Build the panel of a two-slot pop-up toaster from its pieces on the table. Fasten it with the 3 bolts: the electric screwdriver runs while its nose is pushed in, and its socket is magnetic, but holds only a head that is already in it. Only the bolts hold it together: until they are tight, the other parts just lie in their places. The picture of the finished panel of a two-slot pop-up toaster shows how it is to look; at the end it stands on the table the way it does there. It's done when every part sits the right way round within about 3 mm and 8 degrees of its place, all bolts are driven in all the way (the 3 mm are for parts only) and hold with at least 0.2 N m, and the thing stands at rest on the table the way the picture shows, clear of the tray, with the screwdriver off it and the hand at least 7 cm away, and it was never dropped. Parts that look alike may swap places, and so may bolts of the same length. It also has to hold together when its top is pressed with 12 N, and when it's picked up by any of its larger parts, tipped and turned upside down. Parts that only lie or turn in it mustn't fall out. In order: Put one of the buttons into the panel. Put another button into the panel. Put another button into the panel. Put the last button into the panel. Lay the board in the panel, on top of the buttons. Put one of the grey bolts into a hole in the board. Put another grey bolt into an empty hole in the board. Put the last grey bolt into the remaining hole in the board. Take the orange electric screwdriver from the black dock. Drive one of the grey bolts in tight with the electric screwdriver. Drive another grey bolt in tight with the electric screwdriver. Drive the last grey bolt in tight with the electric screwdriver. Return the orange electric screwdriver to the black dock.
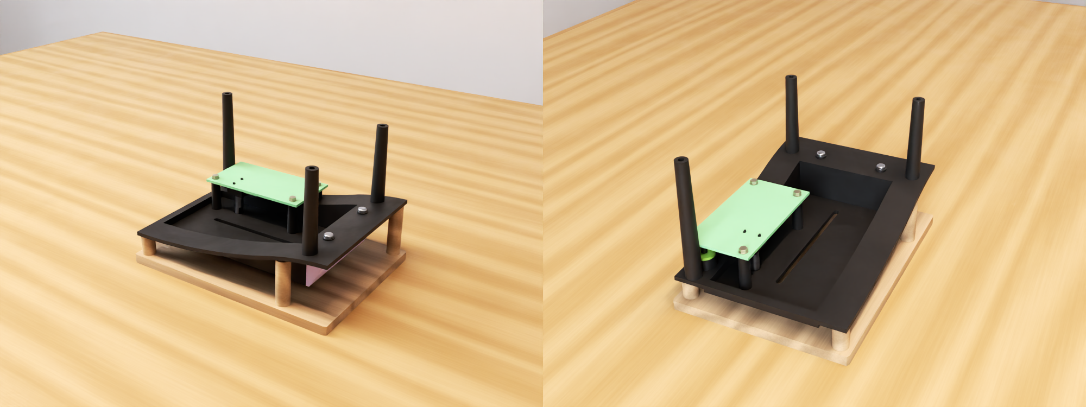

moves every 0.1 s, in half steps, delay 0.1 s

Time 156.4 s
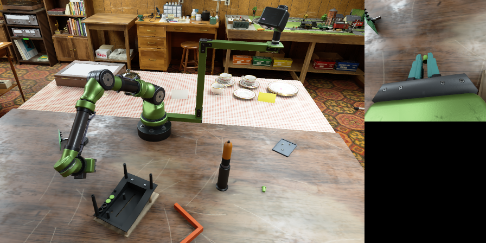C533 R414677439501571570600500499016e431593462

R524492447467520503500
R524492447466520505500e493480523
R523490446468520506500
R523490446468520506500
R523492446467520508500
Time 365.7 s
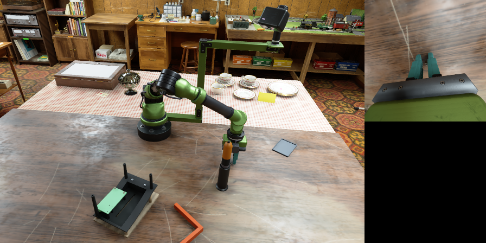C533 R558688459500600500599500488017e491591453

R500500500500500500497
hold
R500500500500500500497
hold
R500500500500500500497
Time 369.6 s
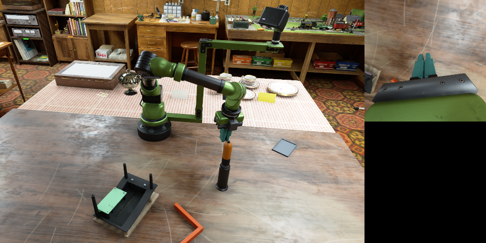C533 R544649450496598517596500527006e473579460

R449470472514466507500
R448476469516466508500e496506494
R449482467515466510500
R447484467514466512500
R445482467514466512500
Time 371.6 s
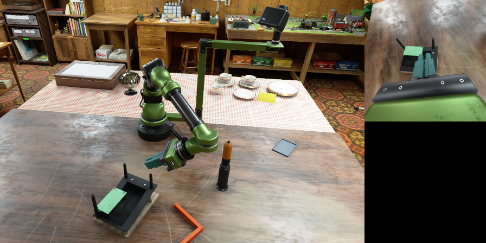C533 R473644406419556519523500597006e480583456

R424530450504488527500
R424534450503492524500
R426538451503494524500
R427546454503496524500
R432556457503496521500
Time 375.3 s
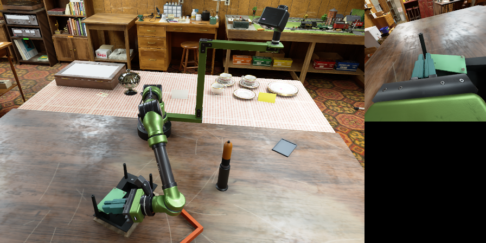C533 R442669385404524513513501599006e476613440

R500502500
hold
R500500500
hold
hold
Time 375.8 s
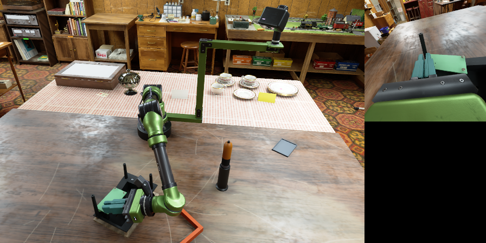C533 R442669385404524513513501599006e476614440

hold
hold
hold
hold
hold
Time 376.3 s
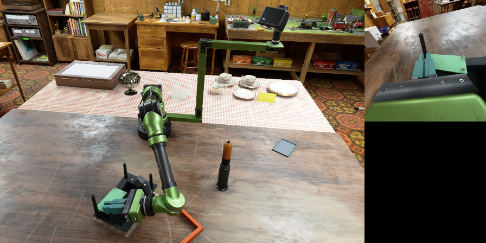C533 R442669385404524513513501599006e476614440

hold
hold
hold
hold
hold
hold
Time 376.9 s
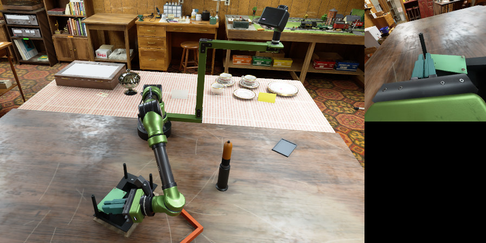C533 R442669385404524513513501599006e476614440

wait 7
R501500498
hold
hold
R498502499
R498504499
hold
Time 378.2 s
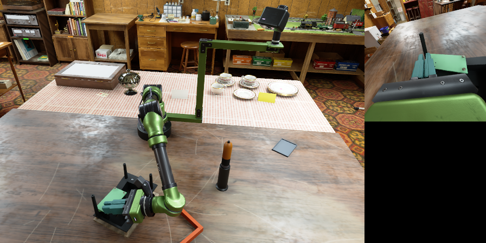C533 R442670384404524513513501599006e477614440

R500498500
hold
hold
hold
hold
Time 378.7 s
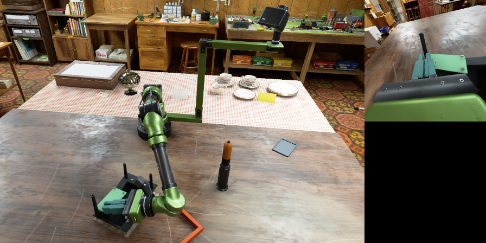C533 R442669384404524513513501599006e477614440

hold
hold
hold
hold
hold
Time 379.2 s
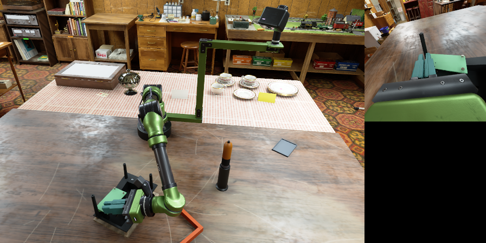C533 R442669384404524513513501599006e477614440

hold
hold
hold
hold
hold
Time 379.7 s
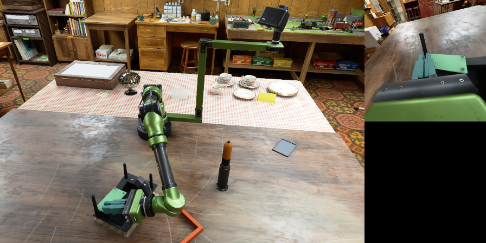C533 R442669384404524513513501599006e477614440

hold
hold
hold
hold
hold
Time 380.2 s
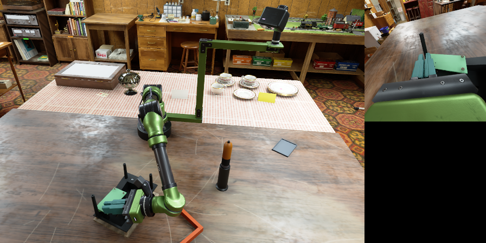C533 R442669384404524513513501599006e477614440

hold
hold
R499500502
hold
hold
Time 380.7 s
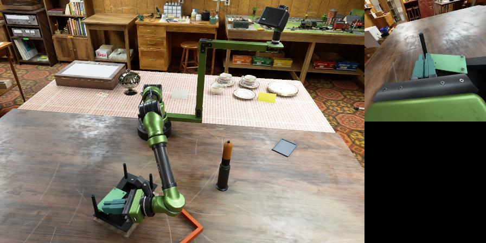C533 R441669385404524513513501599006e476614440

R500502500
hold
R500504500
hold
R501502498
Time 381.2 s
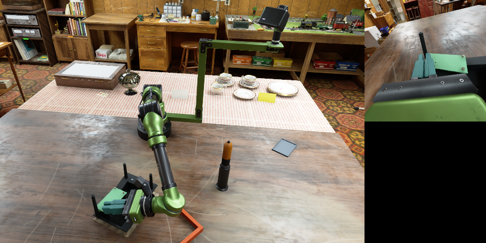C533 R441670385404524513513500599006e476614440

R501504498
R500504500
hold
R498502499
hold
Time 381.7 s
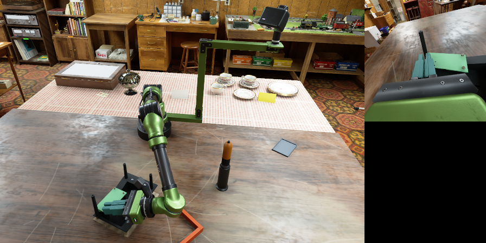C533 R442671384404524513513501599006e477615440

R500500500
hold
hold
hold
hold
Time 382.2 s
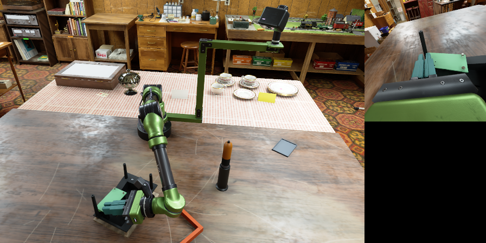C533 R442671384404524513513500599006e477615440

hold
hold
hold
hold
hold
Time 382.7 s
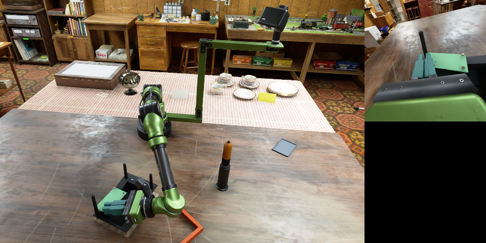C533 R442671384404524513513501599006e477615440

hold
hold
hold
hold
hold
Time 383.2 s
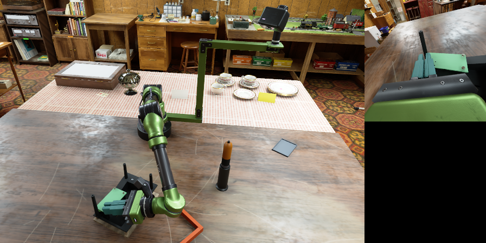C533 R442671384404524513513501599006e477615440

hold
hold
hold
hold
R500500500500500500506
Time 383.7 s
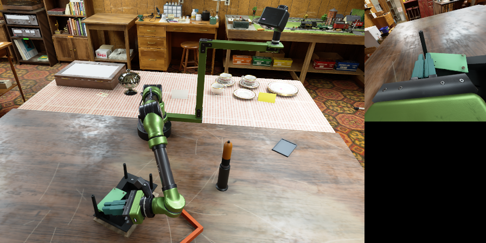C533 R442671384404524513513501599006e477615440

hold
hold
hold
hold
hold
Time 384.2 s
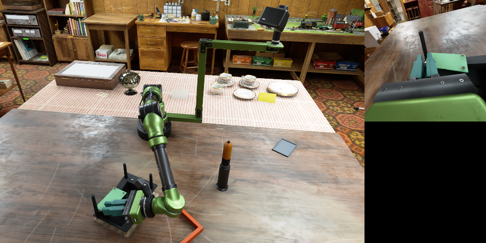C533 R442671384404524513513501599012e477615440

hold
hold
hold
hold
hold
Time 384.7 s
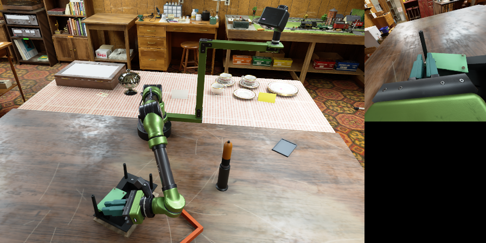C533 R442671384404524513513501599012e477615440

hold
hold
hold
hold
hold
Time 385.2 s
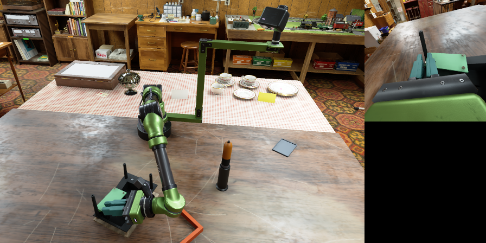C533 R442671384404524513513501599012e477615440

hold
hold
hold
hold
hold
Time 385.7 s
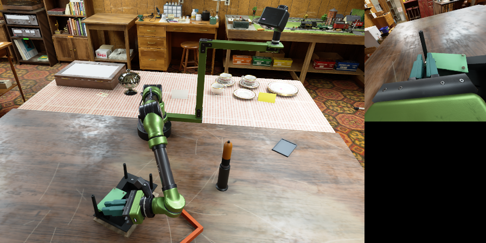C533 R442671384404524513513501599012e477615440

hold
hold
hold
hold
hold
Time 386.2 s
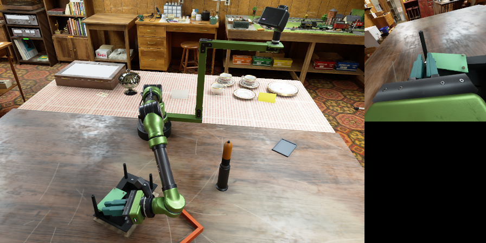C533 R442671384404524513513501599012e477615440

hold
hold
hold
hold
hold
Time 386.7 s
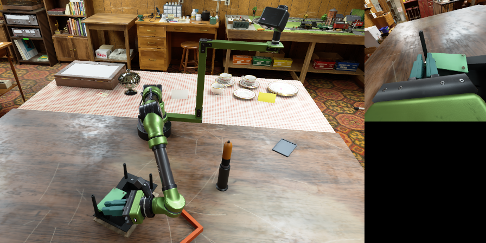C533 R442671384404524513513501599012e477615440

hold
hold
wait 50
R498496499
R498488499
R504470502500500500540
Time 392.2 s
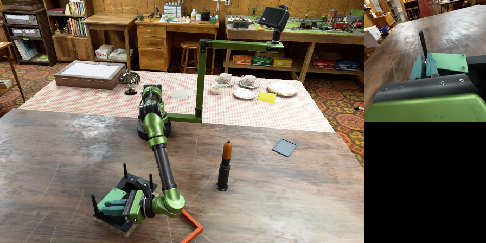C533 R441670384404524513513501599012e477614440

R513444505500496500540
R527428509498492499540
R541424516499486497540
R558428523500482496535e510422539
R569436528500478496500
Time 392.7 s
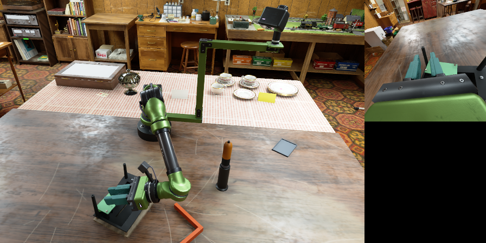C533 R447656387403525506507501600033e478601445

R575444534500476496500
R578450535502476496500
R580456536502476496500
R577462539500474496500e509452545
R578466540501472494500
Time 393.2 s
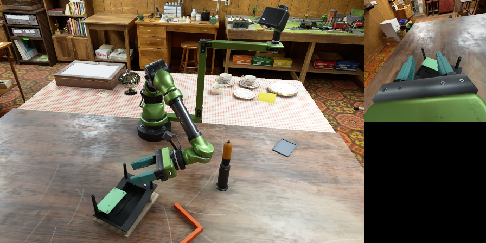C533 R467641396405529485484501599054e482582457

R583468540503472495500
R587470540503472495500
R587472540503472495500
R586474539503472495500e512478533
R585476536502472496500
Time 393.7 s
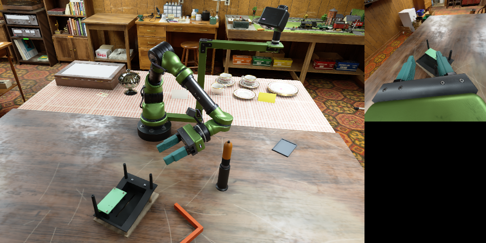C533 R489632407414534461459501591054e485572470

R585478536502472496500
R587480540503472495500
R592484540504472496500
R593488538504470496500e520496514
R594490536504470496500
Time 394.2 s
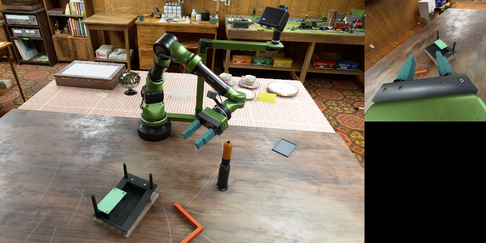C533 R510627417427538443438501579054e490568478

R592492535504470496500
R591494537504470496500
R587494535504470497500
R582508533504472497500e524510497
R568530530504478497500
